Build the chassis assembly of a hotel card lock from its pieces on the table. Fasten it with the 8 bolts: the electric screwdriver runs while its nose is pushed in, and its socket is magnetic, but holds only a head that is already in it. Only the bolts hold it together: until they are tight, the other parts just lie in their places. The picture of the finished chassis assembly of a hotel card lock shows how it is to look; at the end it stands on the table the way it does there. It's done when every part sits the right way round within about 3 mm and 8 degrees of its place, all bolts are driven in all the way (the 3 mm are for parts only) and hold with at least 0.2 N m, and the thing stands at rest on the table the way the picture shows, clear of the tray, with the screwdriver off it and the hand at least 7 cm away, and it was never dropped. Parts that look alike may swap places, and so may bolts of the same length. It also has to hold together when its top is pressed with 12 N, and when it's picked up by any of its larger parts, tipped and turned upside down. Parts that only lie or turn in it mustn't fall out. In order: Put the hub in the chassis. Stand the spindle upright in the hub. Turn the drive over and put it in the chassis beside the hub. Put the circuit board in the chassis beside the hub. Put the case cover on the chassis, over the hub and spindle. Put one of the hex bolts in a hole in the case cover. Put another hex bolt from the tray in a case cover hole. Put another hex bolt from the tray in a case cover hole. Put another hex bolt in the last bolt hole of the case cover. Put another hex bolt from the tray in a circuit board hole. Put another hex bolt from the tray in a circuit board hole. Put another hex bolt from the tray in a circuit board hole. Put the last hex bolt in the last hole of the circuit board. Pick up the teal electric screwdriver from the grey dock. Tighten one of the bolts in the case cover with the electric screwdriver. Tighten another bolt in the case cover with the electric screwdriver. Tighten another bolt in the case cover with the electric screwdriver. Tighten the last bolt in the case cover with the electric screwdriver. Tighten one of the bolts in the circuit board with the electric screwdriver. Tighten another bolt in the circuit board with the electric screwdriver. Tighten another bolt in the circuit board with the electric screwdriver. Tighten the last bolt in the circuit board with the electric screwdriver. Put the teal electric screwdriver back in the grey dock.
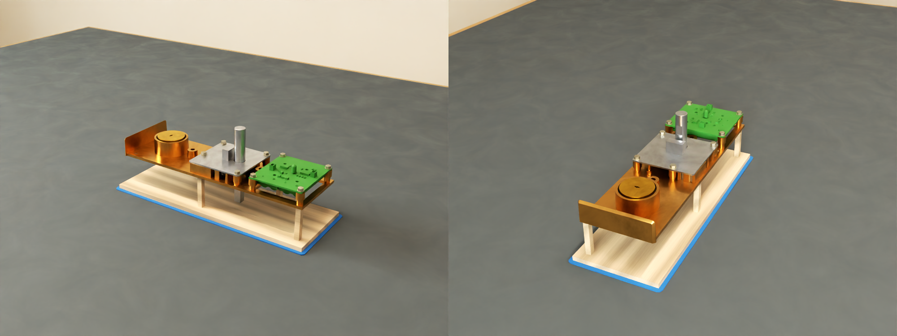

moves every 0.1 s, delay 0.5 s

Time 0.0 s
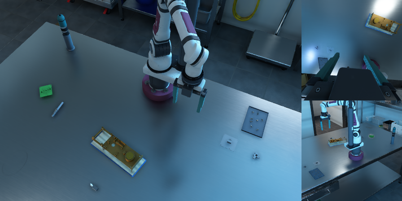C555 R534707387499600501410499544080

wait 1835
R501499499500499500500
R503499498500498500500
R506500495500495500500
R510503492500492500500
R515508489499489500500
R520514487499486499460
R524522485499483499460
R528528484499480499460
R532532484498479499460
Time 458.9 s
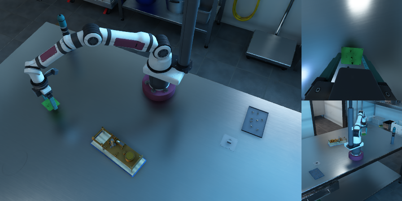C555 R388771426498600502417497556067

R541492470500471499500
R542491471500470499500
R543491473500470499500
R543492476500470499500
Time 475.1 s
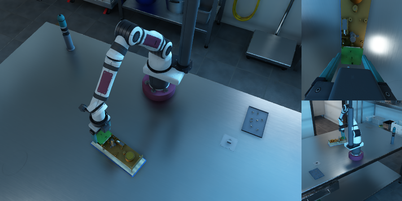C555 R450768391493599507437501422067

R501500499495500498500
R500500500496501498500
R499501501498501498500
hold
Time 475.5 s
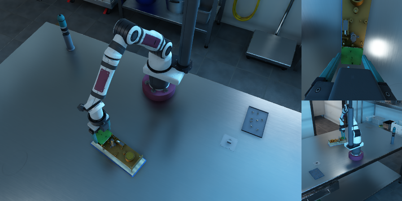C555 R450769391495600503439499421067

R499502501
R499502501
hold
hold
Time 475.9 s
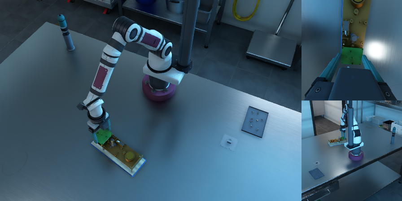C555 R450769391498600498438497421067

hold
hold
hold
hold
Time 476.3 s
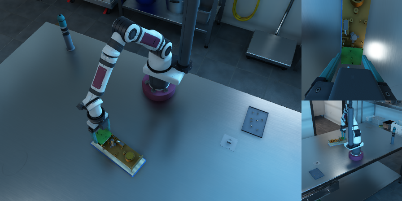C555 R449770391498600498438497422067

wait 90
R500500500500500500514
R500500500500500500509
hold
hold
hold
hold
hold
hold
hold
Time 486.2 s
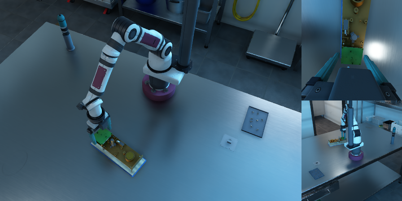C555 R449770391498600498438497422076

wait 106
R500499500
R500497500
R500492500
R501488499500501500500
R505485495500502500500
R511484490500504500500
R520485484500507500500
R527489479500509499500
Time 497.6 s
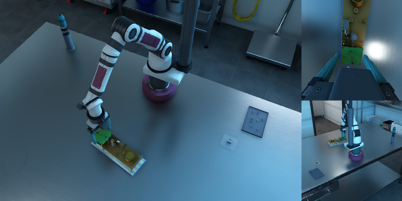C555 R449769391498600498438497422076

R535494473500512499500
R541499470500513499464
R546501471500514499500
R547501473499514499500
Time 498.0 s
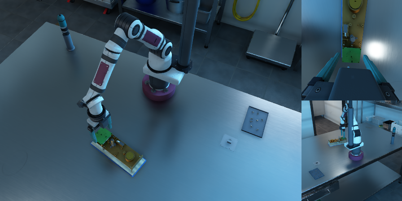C555 R454762388498600498433497425076

R548501476499514499500
R549500479499514499500
R551501482500515498500
R552502485500515498500
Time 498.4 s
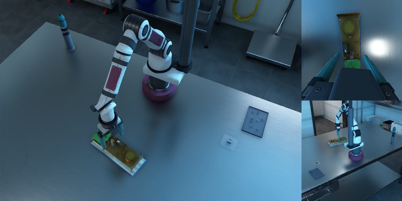C555 R470760376497600499421497438066

R553501488499515498500
R554500491499514499500
R556500494500514499500
R556500497500514498500
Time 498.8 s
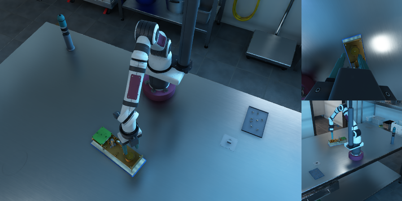C555 R490760367497600499410497456040

R556500500500514498500
R556499503500514499500
R556499506500515499500
R556501508500515498500
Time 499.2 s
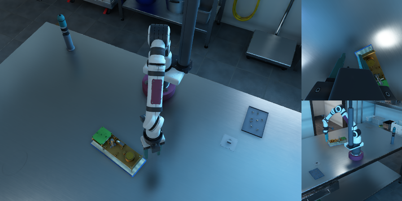C555 R510761363497600499404497473040

R556501512500515498500
R555500515500514499500
R555500519500514499500
R556501522500514498500
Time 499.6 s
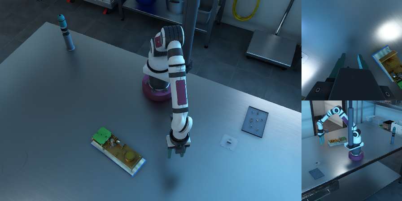C555 R532760364497600500400497493040

R554501525500514498500
R551501528500514498500
R546505527501513499500
R540510525501512499500
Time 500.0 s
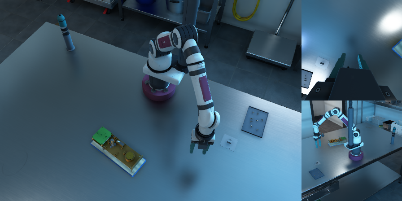C555 R555760369497600500401497514040

R532518521501510499500
R524524518500508498500
R516527513500505498500
R509527508
